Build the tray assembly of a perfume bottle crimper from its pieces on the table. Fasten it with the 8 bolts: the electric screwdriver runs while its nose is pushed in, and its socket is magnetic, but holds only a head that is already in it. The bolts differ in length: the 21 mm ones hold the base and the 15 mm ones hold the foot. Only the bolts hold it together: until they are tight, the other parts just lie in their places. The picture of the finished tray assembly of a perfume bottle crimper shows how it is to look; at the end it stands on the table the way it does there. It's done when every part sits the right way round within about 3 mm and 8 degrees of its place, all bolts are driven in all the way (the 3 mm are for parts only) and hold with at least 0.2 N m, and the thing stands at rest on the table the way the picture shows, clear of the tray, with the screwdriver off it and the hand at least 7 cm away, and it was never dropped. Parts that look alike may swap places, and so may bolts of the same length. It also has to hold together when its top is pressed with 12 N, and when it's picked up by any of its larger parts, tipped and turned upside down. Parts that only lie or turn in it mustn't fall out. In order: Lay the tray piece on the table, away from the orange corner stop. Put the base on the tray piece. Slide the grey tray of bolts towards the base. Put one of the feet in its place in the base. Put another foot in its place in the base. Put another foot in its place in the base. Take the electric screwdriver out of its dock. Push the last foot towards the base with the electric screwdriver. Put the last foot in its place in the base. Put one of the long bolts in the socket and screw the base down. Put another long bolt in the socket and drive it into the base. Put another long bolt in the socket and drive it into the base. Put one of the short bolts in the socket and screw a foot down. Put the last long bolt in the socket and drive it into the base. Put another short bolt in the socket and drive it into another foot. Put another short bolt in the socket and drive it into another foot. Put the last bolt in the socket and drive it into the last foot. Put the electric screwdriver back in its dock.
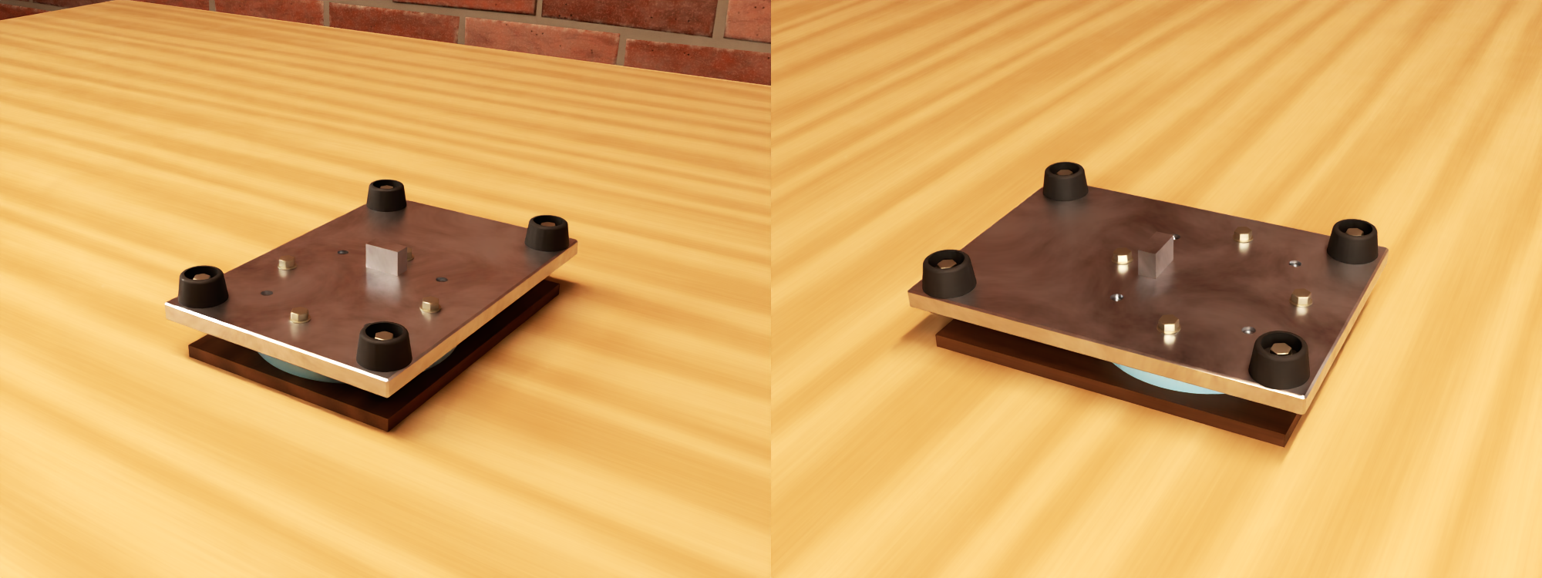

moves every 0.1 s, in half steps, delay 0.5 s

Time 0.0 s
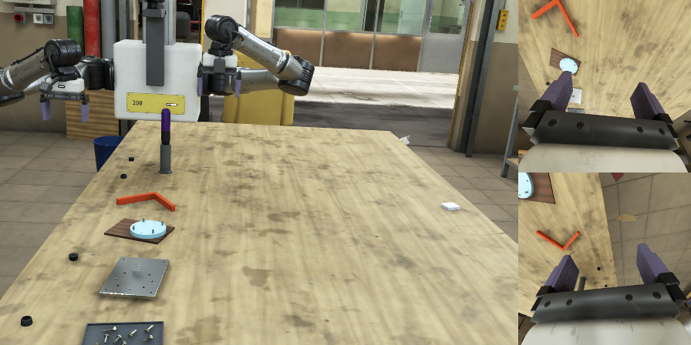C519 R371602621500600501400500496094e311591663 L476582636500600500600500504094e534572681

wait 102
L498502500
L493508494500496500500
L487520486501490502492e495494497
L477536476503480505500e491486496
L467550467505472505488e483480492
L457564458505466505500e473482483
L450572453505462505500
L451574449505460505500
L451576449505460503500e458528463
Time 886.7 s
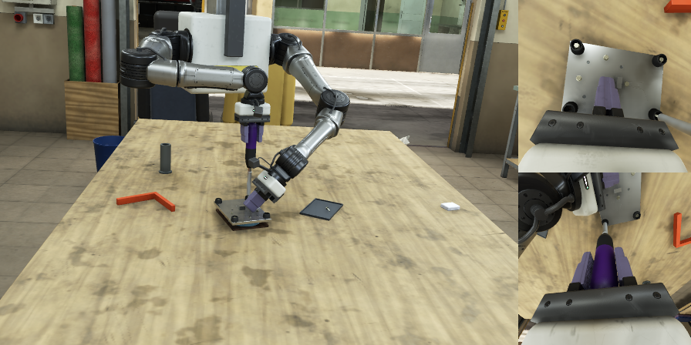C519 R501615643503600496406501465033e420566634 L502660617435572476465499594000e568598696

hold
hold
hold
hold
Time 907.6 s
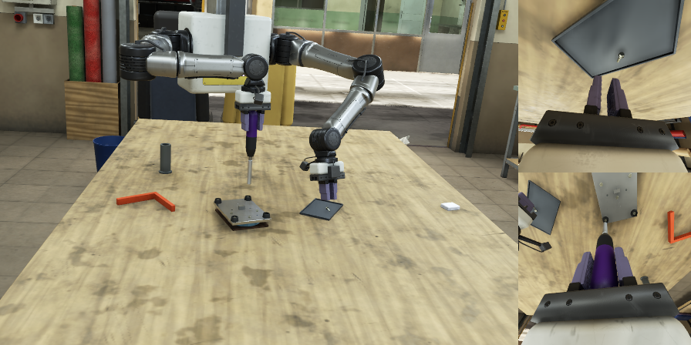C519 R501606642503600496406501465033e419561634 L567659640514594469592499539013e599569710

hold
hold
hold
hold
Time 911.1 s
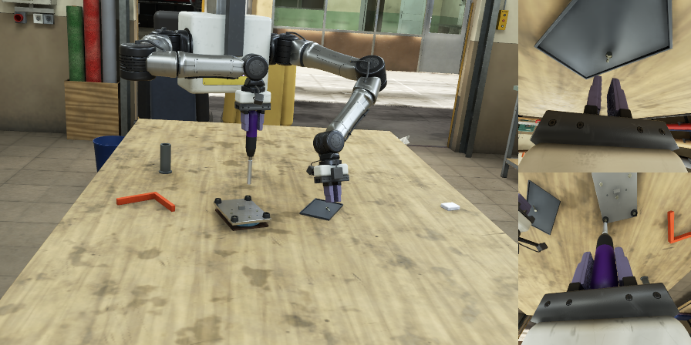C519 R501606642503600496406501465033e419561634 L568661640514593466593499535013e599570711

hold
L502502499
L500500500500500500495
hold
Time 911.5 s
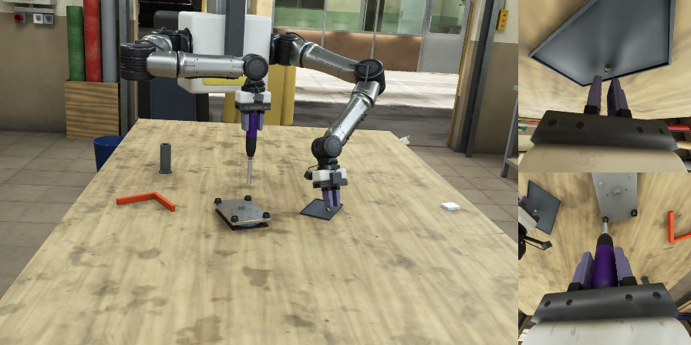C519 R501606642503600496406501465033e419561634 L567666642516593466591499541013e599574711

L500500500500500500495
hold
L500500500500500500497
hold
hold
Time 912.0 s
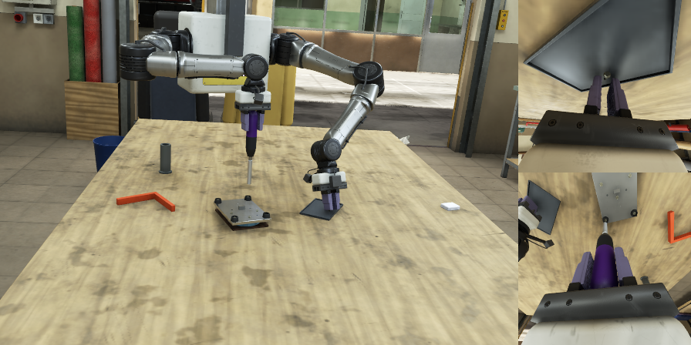C519 R501606642503600496406501465033e419561634 L568668642516593466591499541013e598575711

hold
hold
L500500498500500500497
hold
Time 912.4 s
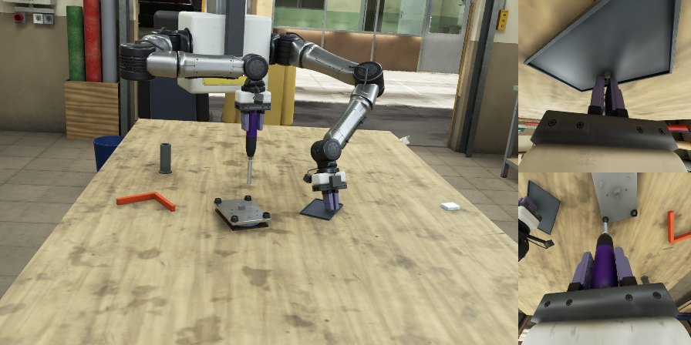C519 R501606642503600496406501465033e419561634 L568668642516593466591499541007e598575711

hold
L500500500
hold
hold
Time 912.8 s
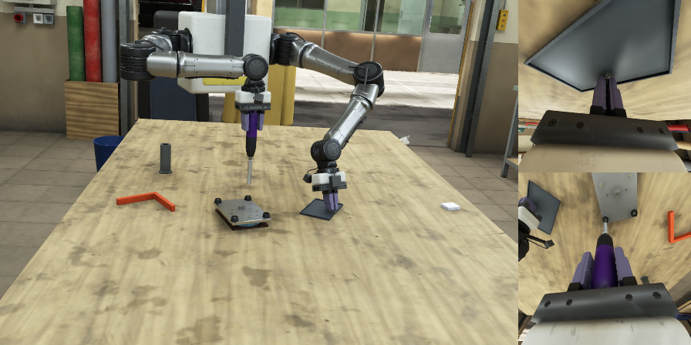C519 R501606642503600496406501465033e419561634 L568668642516593467591499541003e598575711

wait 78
L500494500
L500484500
L499466498500498500500
L499442498503496503500
L491438494513484507500
L481452485527466517500
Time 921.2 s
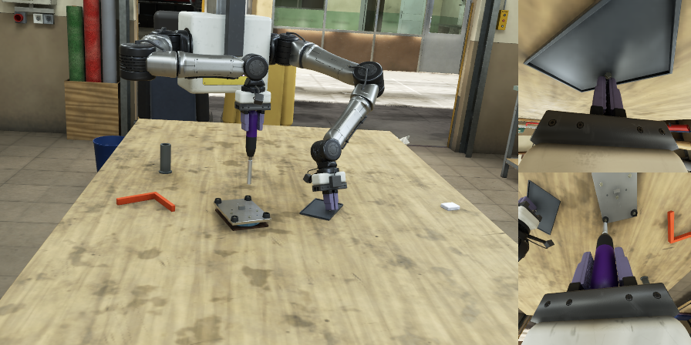C519 R501606642503600496406501465033e419561634 L567667642516593467591499541003e598575711

L466472479537452526500
L458480477539446532500
L458486477536446536500
L459486475534446539500
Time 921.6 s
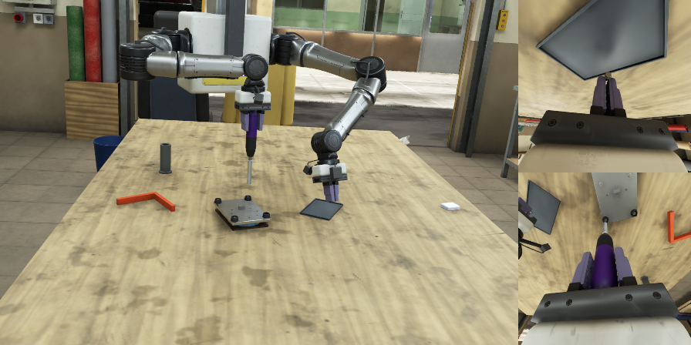C519 R501606642503600496406501465033e419561634 L567657642515594471589500546003e600569711

R503496497 L459488473529446542500
R507492489 L458490471524446543500
R515484479 L456496470519446546500
R528476464 L456504469515446549500
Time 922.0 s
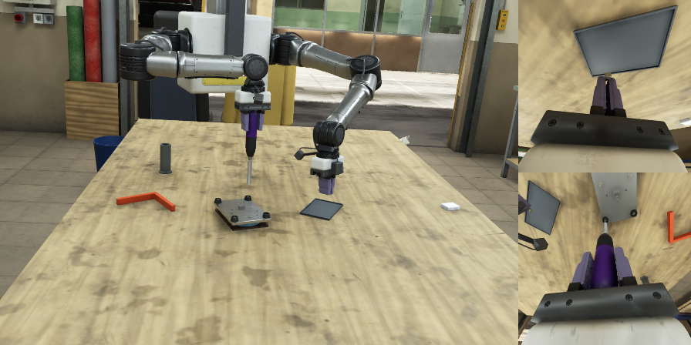C519 R501606642503600496406501465033e419561634 L559652637499600500566500575003e592570704

R540470446 L459508467510446550500
R549466434 L459510465504444550500
R552462431 L462508462498446551500
R552462431 L464508462494446550500e505554528
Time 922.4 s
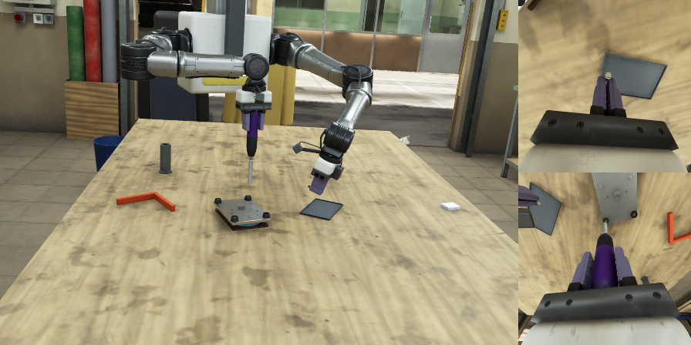C519 R503605640503600496406501465033e421561634 L549650631464593512532500595003e586579700

R554468431 L469506468491452543500
R558478434 L477504476493464529500
R560490451 L489502485494478517500
R563498480 L496500493
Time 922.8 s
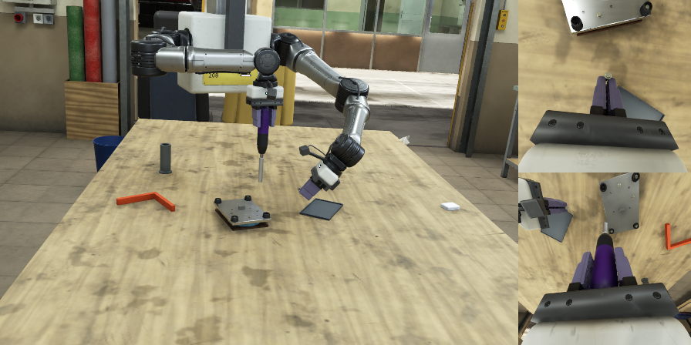C519 R512598627503600497406501465033e430557635 L540652624431573495492500600003e584591703

R555504503
R539504510 L500500500500500500500
R521502505
R510498502
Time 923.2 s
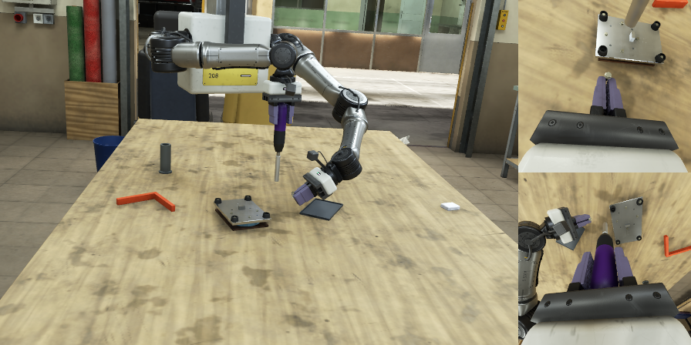C519 R524594614503600497406501465033e445555637 L535653618421554472466499594003e584599708

hold
hold
R500498500
hold
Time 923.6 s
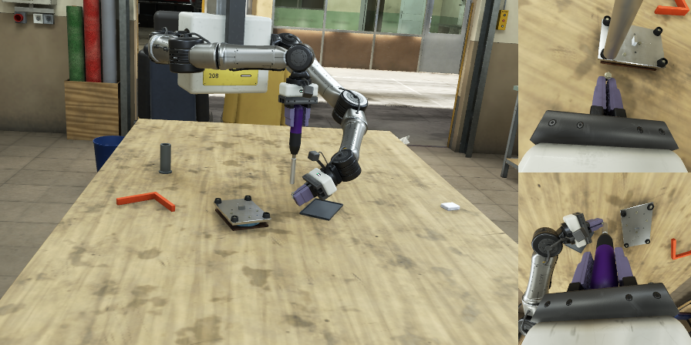C519 R533595615503600496406501465033e453555640 L535652618421553471465499594003e584599708

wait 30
R500504502
R501514504
R500524506
R500528506
R501522504
R500512502
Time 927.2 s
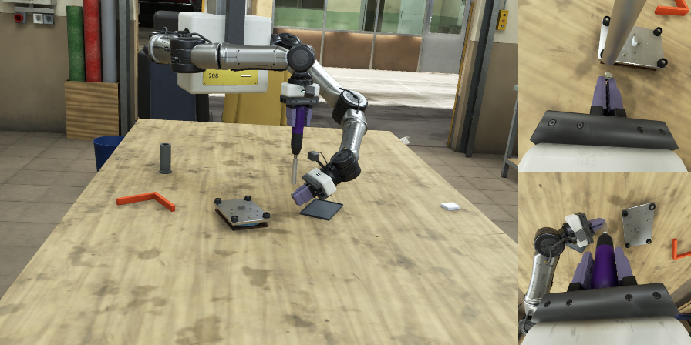C519 R533595615503600496406501465033e454555640 L535653618421553471465499594003e584599708

R500506498
hold
hold
R502498500
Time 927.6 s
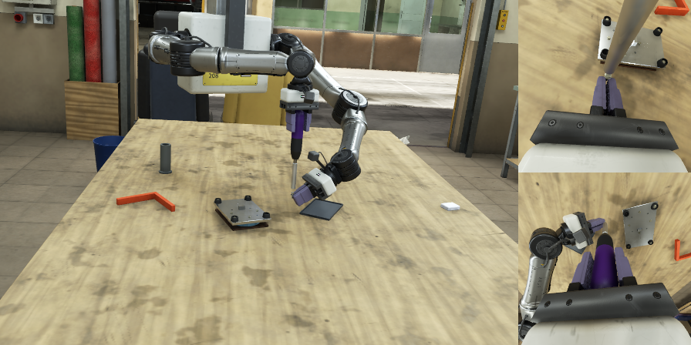C519 R533600617503600496406501465033e453558640 L535653618421553471465499594003e584599708

hold
R501498502
hold
R498498501
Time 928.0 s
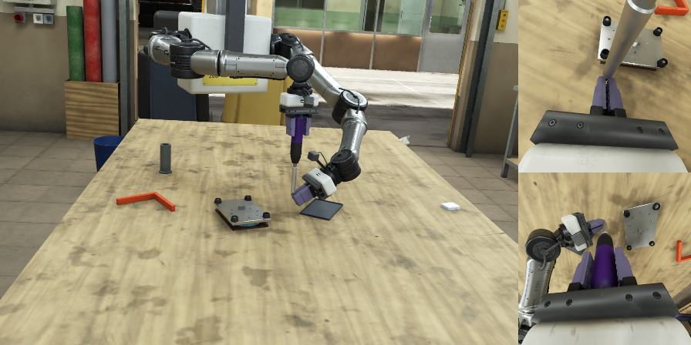C519 R533602617503600496406501465033e453559640 L535653618421553471465499594003e584599708

R496498501
R496498499
R497498497
R499498496
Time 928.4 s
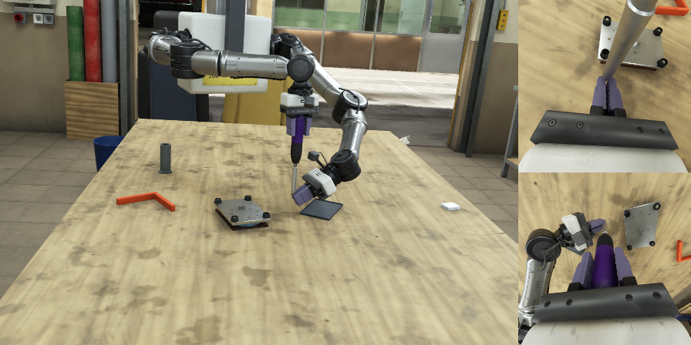C519 R533602617503600496406501465033e454559640 L535653618421553471465499594003e584599708

R501500496
R505500497
R504498499500510500500 L500498500
R501498502500524498500
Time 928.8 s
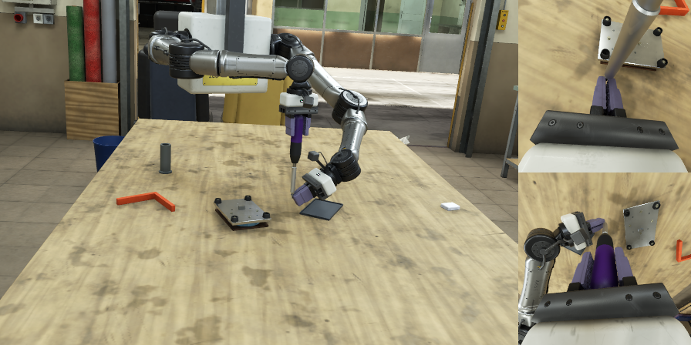C519 R533602617503600496406501465033e453559639 L535653618421553471465499594003e584599708

R500498502500534498500
R500500500500538500500
R500500500500538500500
R500500500500538500500
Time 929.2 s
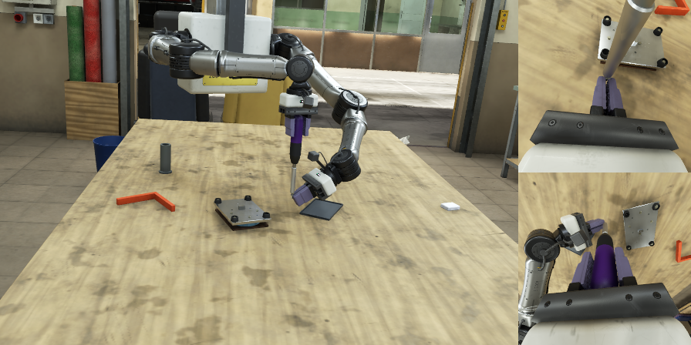C519 R533602616503600496406501466033e454559640 L535653618421554471465499594003e584599708

R500498500500538500500
R500498500500538500500
R500500500500538500500
R500500500500538500500
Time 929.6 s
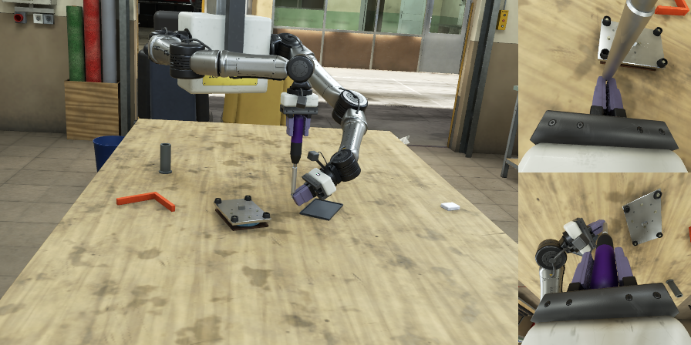C519 R533602617502600496400502490033e454559640 L535653618421554471465499594003e584599708

R500500500500536500500
R500500500500536500500
R500500500500538498500
R500500500500538498500
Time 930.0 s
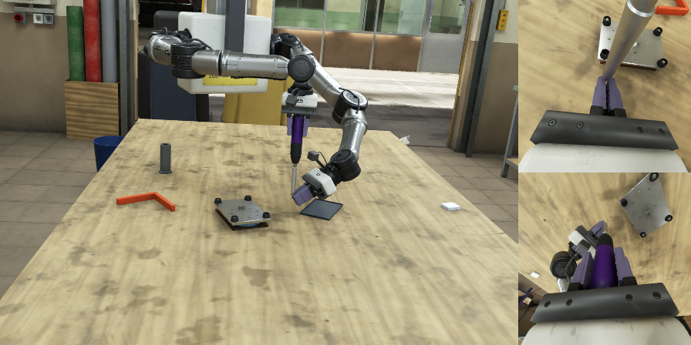C519 R533602617501600495402502518033e454559640 L535652618421554471465499594003e584599708

R500500500500536500500
R500500500500536500500
R500498500500538500500 L500498498500500502500
R500500498500538500500
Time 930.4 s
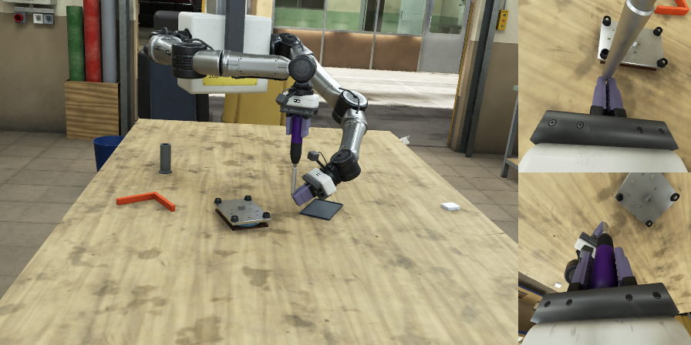C519 R533602617499600496410501545033e455559640 L535653618421554471465499594003e584599708

R500500498500538500500
R500500500500538500500
R500500500500538500500
R500502500500536500500
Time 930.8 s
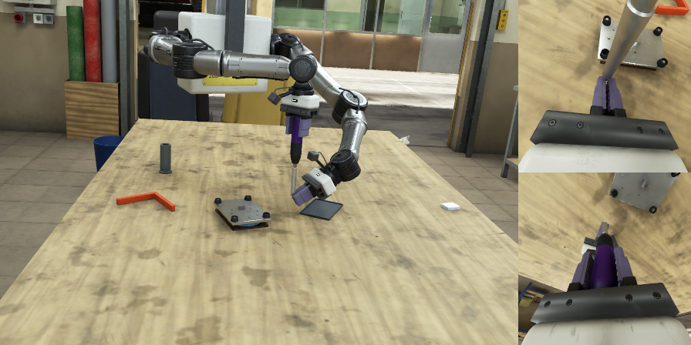C519 R533602617499600496426502567033e455559640 L535653618421554471465499594003e584599708

R500502500500536498500
R500500500500538500500
R500500500500528500500
R500500500500512500500 L502498500
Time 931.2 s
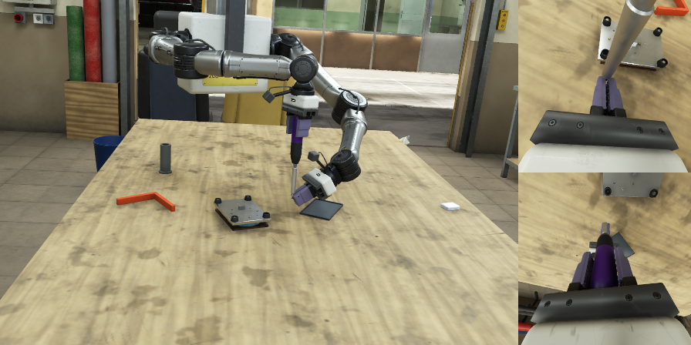C519 R533602618497600497448502585033e456559641 L535653618420553471465499594003e584600708

hold
hold
hold
hold
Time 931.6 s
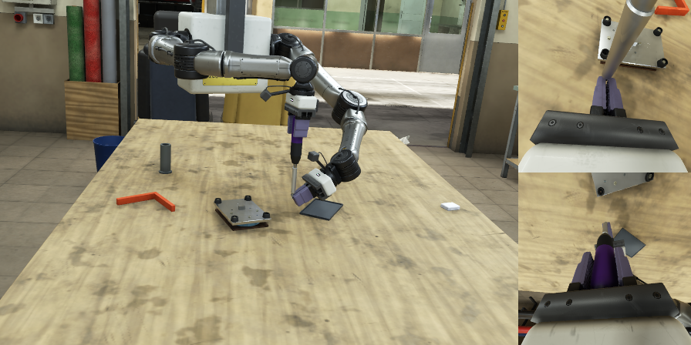C519 R533602618497600498473501596033e456559641 L535653618420553471465499594003e584600708

hold
hold
L500498500500500500504
hold
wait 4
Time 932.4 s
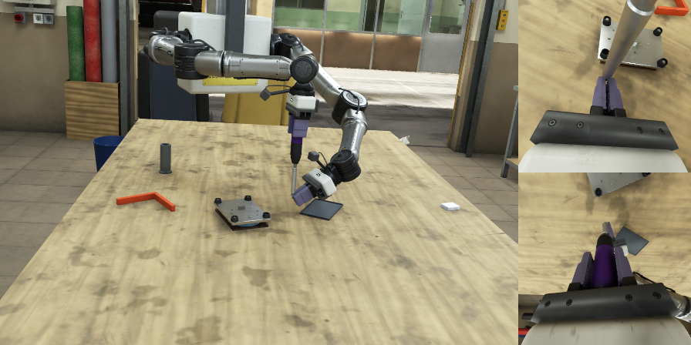C519 R533602618497600498475501597033e456559641 L535653618421553471465499594003e584600708

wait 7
R500500500500498500500
R500500500500486500500
R500500498500472500500
R500500498500464500500
R500500498500462500500
R500500500500462500500
R500500500500462500500
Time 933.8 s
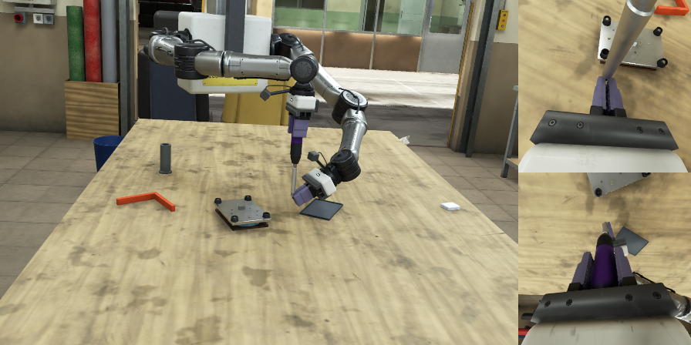C519 R533602618497600498473501596033e456559641 L535653618421553471465499594003e584600708

R500500500500462500500
R500500498500462500500
R500500498500462500500
R500498498500462500500
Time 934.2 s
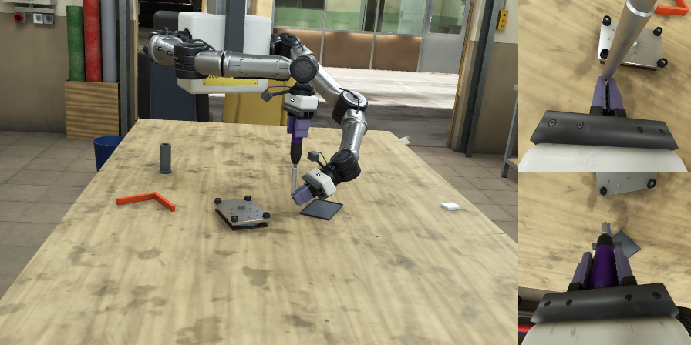C519 R533602617498600497449501586033e456559641 L535653618421554471465499594003e584600708

R500498500500462500500
R500498500500466500500
R500498500500478500500
hold
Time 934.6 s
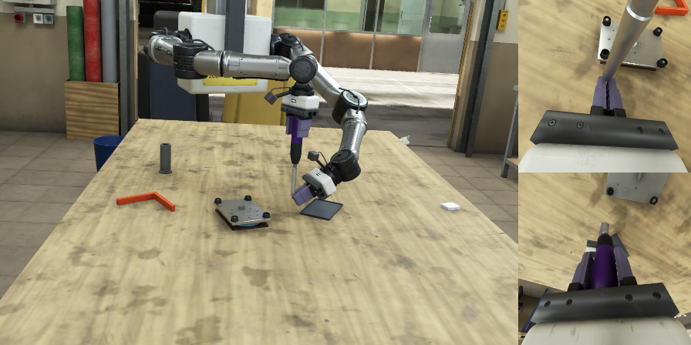C519 R533602617499600496427501568033e455559640 L535652618421553471465499594003e584599708

hold
hold
hold
hold
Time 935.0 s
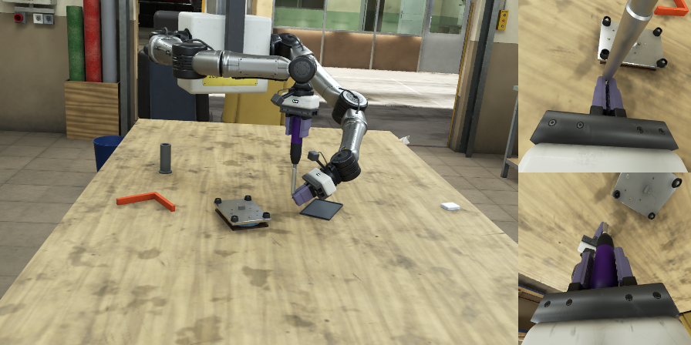C519 R533602617499600496412501548033e455559640 L535652618421553471465499594003e584600708

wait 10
R500494498
R500488498
R500484498500492500500
R500482498500478500500
R500482498500462500500
R500484498500450500500
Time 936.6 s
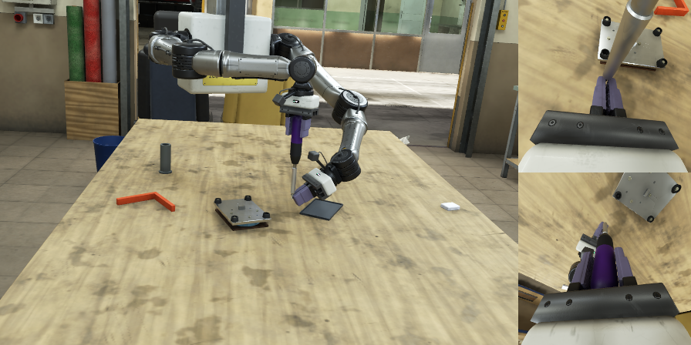C519 R533602617499600496411501546033e455559640 L535652618421553471465499594003e584600708

R501486496500444500500
R501486496500442498500
R501486496500442498500
R501486496500444500500
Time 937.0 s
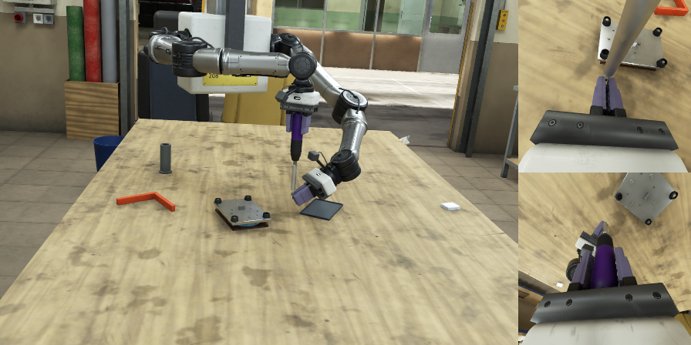C519 R533599617500600496405501532033e455557640 L535652618420553471465499594003e584600708

R501488496500454500500
R500490498500468500500
R499494498500482500500
hold
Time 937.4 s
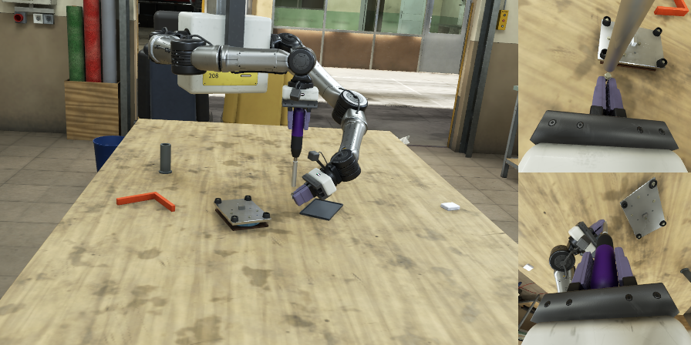C519 R533596616502600496400502491033e454556640 L535652618420553471465499594003e584600708

hold
hold
hold
hold
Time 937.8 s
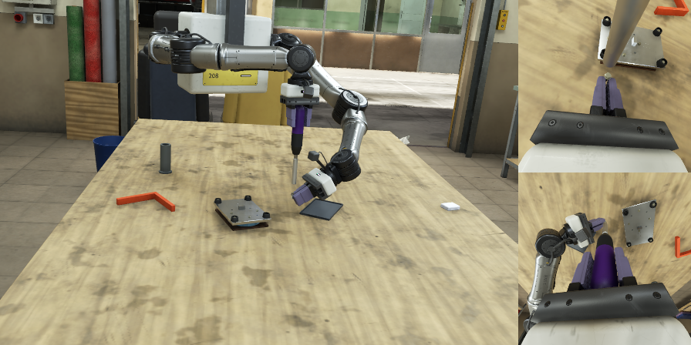C519 R533595615503600497406502466033e454555640 L535652618420553471465499594003e584600708

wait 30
R501504502
R501514504
R500522506
R500526506
R503522505
R501514502
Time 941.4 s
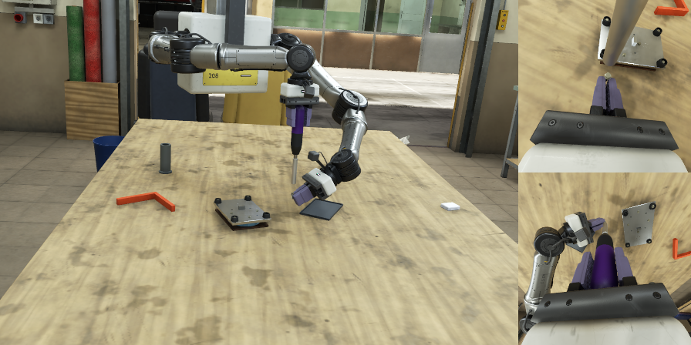C519 R533595615503600497406502465033e454555640 L535652618420553471465499594003e584600708

R500506500
R500502498
R501498496
R502498499
